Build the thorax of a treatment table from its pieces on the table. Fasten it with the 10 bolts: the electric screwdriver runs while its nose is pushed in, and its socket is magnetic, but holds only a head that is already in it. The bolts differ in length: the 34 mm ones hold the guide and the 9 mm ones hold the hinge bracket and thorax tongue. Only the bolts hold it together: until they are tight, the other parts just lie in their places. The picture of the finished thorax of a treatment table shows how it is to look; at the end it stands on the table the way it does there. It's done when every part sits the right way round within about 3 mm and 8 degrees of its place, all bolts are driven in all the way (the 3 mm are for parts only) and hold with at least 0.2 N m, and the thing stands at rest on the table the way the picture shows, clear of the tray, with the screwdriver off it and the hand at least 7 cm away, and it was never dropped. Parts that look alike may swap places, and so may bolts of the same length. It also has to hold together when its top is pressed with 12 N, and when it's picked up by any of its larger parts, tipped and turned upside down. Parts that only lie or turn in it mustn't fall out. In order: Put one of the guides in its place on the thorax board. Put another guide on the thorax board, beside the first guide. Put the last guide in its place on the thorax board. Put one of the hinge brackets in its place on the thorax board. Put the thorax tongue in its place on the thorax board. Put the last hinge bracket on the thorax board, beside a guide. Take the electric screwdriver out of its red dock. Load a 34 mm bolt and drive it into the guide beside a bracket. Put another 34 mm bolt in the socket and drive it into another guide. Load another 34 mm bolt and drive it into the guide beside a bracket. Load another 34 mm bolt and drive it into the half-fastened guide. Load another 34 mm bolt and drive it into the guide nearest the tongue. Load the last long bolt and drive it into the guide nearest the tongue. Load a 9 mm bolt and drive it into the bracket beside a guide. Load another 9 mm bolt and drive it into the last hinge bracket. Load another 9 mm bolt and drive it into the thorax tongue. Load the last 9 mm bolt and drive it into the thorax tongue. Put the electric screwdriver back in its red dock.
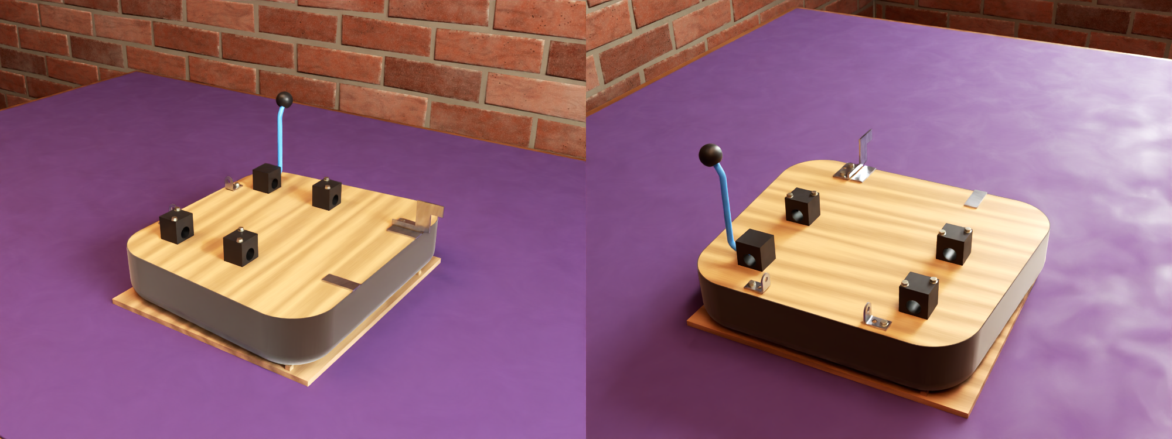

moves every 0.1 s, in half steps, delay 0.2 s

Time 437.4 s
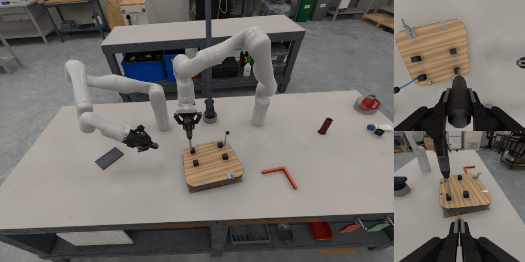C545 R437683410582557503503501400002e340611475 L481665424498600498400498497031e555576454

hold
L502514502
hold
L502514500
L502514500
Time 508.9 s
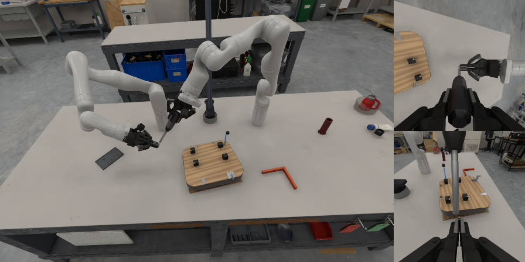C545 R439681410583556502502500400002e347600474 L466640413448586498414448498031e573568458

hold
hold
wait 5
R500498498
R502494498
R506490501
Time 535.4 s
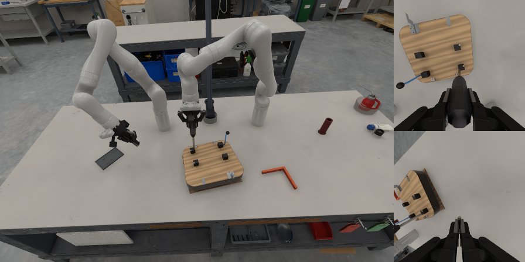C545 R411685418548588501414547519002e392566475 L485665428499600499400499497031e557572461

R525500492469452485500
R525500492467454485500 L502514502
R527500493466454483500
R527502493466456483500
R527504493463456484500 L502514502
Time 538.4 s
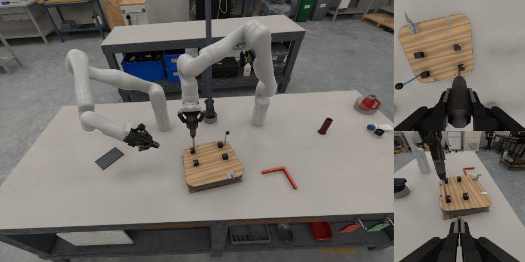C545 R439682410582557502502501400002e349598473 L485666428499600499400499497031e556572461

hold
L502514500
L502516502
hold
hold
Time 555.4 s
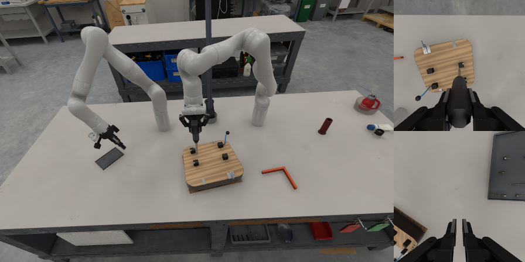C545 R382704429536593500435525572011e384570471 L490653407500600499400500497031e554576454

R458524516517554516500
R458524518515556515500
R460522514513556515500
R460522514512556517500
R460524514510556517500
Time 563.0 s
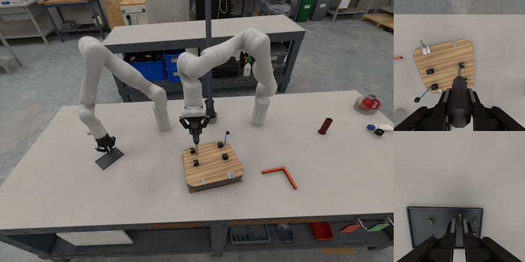C545 R353727440500600500561500579011e386576453 L490656406500600499400500497031e554577453

hold
hold
hold
R500500500500500500497
hold
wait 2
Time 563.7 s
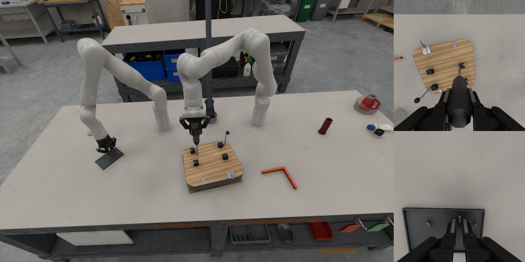C545 R353728440500600500561500579011e385577452 L490656406500600499400500497031e554577453

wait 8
R498500502
R495500506 L500500500
R495502506 L498500500
R498504502
R502506500
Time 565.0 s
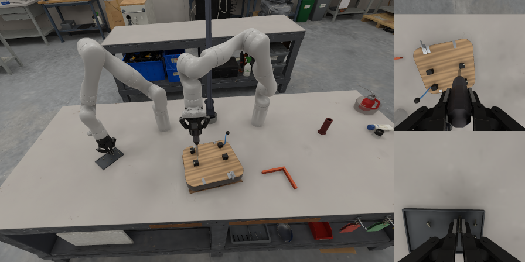C545 R353728440500600500561500579005e384578452 L490656406500600499400500497031e554577453

hold
R500504500500500500495
hold
hold
hold
R502498500
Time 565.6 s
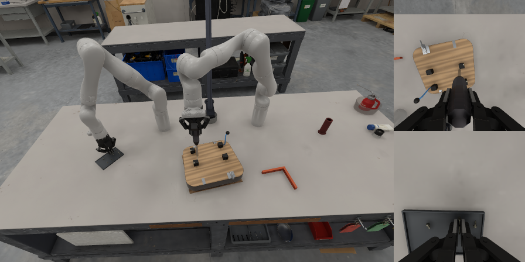C545 R353729441500600500561500579002e384578452 L490656406500600499400500497031e554577453

hold
R500504500
hold
hold
hold
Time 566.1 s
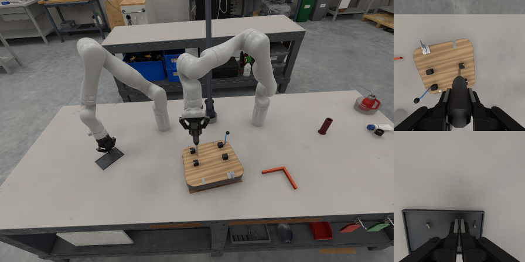C545 R353729441500600500561500579002e384578452 L490656406500600499400500497031e554577453

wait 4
L500502500
L500504500
L500508500
L500508500
L500512500
L500516500
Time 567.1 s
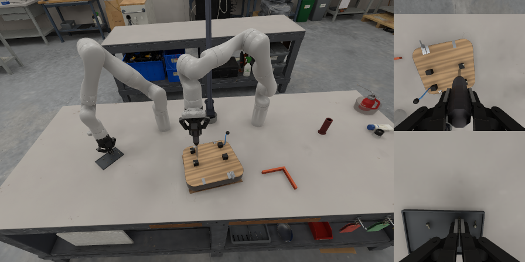C545 R353729441500600500561500579002e384578452 L490657406500600498400500497031e554577453

hold
L502512500500500500500
L502510500
hold
hold
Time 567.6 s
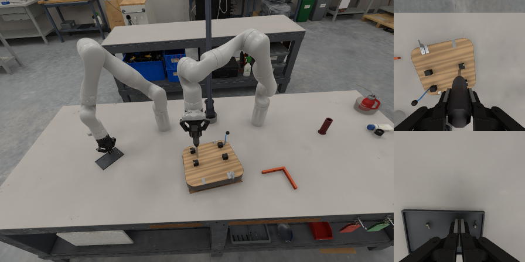C545 R353729441500600500561500579002e384578452 L490660406500600499400500497031e554577453

hold
hold
hold
hold
hold
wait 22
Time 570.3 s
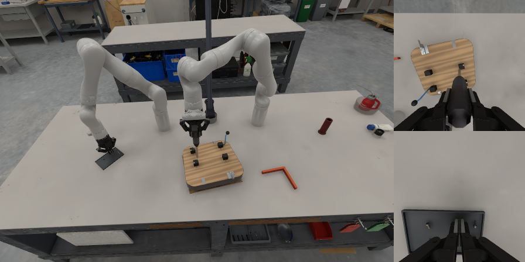C545 R353729441500600500561500579002e384578452 L490659406500600498400500497031e554577453

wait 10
L500500500
R500502500 L500508500
R498498500 L500516500
R498494500 L500522500
R500486500 L502520502
R500476500 L504516502
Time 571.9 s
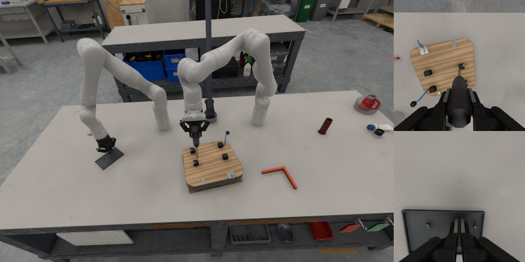C545 R353729441500600500561500579002e384578452 L490661406500600498400500497031e554577453

R504466498500498500500 L506512505
R517448494500488498500
R535434491501476494500
R556428481499462490500e548462547
R575432473499452486500 L502512502
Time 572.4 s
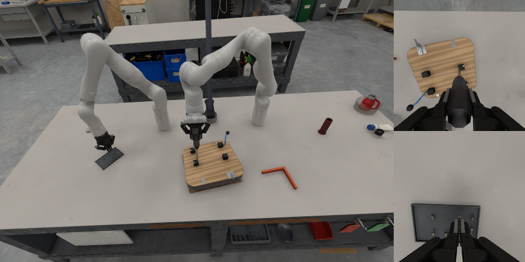C545 R354721440501600500559500581002e390573456 L490664407499600498400499497031e555576454

R583432470497446486500
R585432468496446483500 L502512502
R583430470494444483500 L502512502
R583432470492442483500
R577440471490442483500
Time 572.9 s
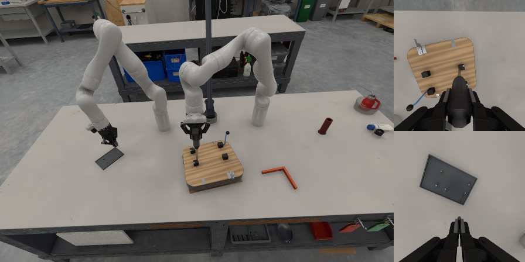C545 R373702434511599500520498598002e403564468 L490664407499600498400499497031e555576454

R571450475490442483500 L502512500
R561458476488442483500
R555468475486442483500
R547478476484444482500e475504506 L502510502
R542486482484446482500
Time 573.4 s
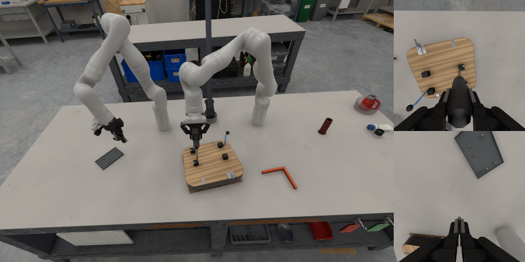C545 R392687427524597501468507594002e409560475 L490665406499600498400499497031e555576453

R536494485482446482500e455510506
R533502487480446482500e441514510
R529504489477446484500e437516512 L502512502
R527502489475448484500
R527502489475450484500 L502512502
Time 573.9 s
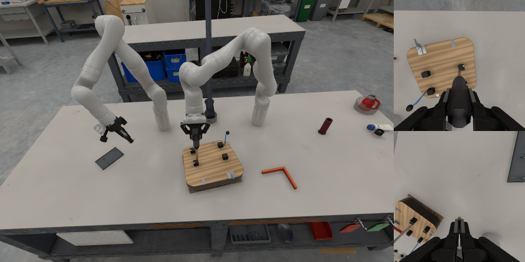C545 R402684423538593501429528564002e400562477 L490665407499600498400499497031e555576453

R527504491475452484500 L502512502
R529504491473452483500
R527504491472452483500 L502512502
R527504493469452485500
R529504491469452485500 L500514500
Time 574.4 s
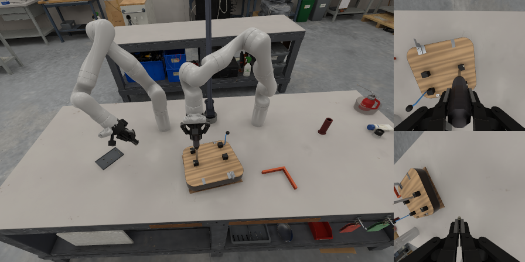C545 R410685420550587501415549518002e389566477 L490665407499600498400499497031e555576454

R531502491468452483500
R531500491466452483500e444532501 L502514500
R529500491464454482500
R529502491463456484500
R529502489461458484500
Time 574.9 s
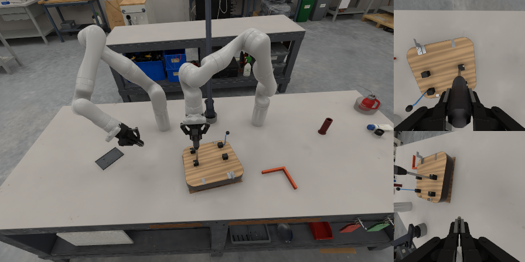C545 R417686417561579502427558465002e377573476 L490665406499600498400499497031e554577453

R529502489462458482500 L502512502
R529502489460458482500
R529504487457460484500
R533504487457460484500 L502512502
R533504487457462484500
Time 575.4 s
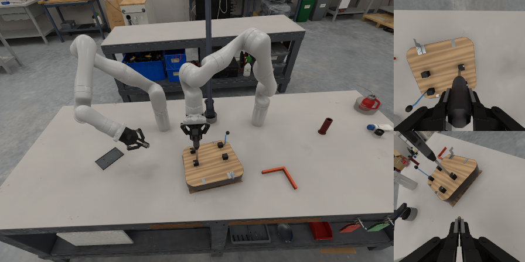C545 R425686414572570502458546422002e362583476 L490665406499600498400499497031e555576453

R529502487457466484500
R525502490457468486500
R525492494465474489500
R526480497475482492500 L502512500
R524474498486490495500
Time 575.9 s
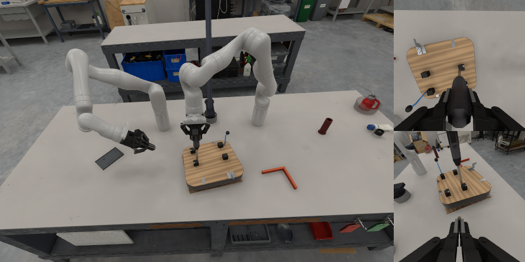C545 R433687411580561502490517402002e348599474 L490665407499600498400499497031e555576453

R518476500494496497500 L502514500
R510484499
R504492500
hold
R500500500
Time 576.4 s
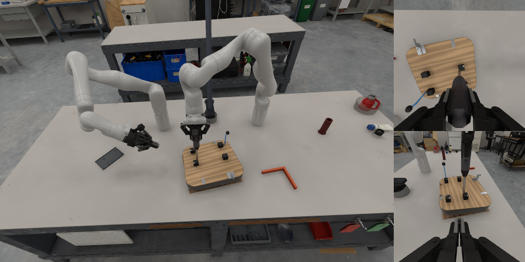C545 R438682410582557502503500400002e347600474 L490666406499600498400499497031e554577453

L502514502
hold
hold
hold
hold
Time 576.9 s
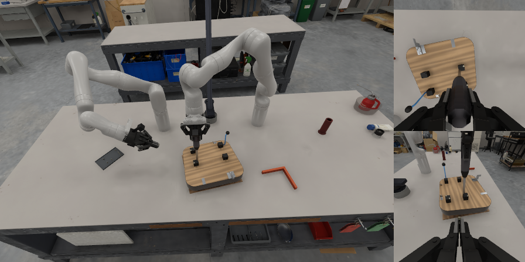C545 R438681410582556502503500400002e347600474 L490666406499600498400499497031e555577453

hold
L502514500
L504514500
hold
L504514500
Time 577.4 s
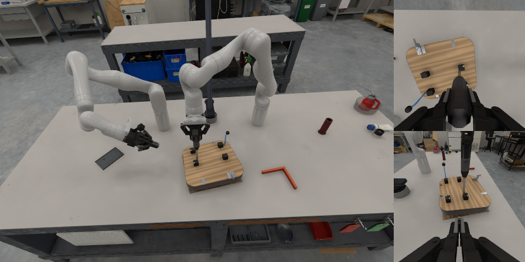C545 R438681410582556502503500400002e347600474 L490666406499600498400499497031e554577453

hold
hold
hold
hold
L502514500
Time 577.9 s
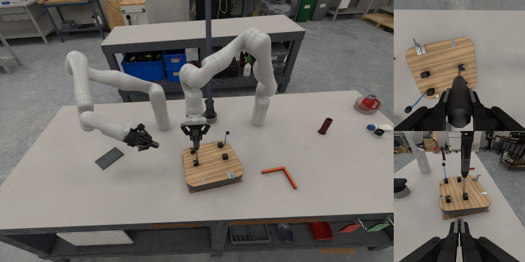C545 R438681410582556502503500400002e347600474 L490666406499600498400499497031e555577453

hold
hold
hold
hold
hold
